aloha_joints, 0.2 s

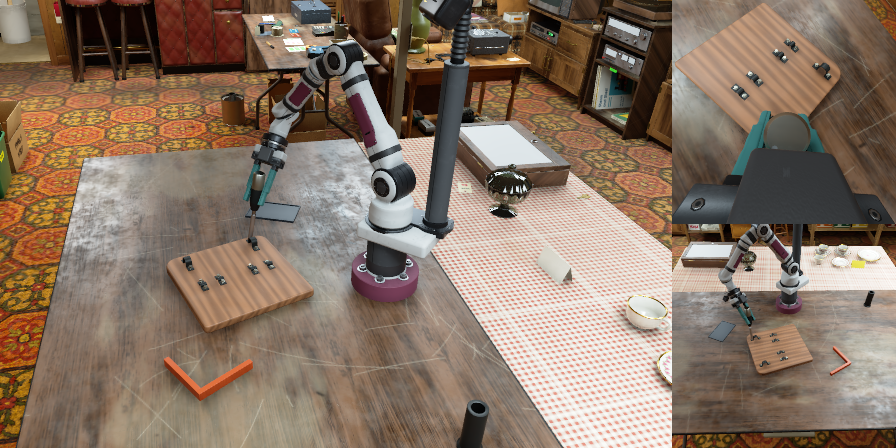R joints 104 29 110 -117 -72 56, 59 -363 156, 62 2 -78, 17 -98 11, 32. Camera 1142 506 932, -74 -42 -52, -51 86 3
[1.817, 0.508, 1.916, -2.037, -1.262, 0.979, 0.40]

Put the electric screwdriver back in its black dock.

[1.818, 0.499, 1.912, -2.039, -1.271, 0.991, 0.00]
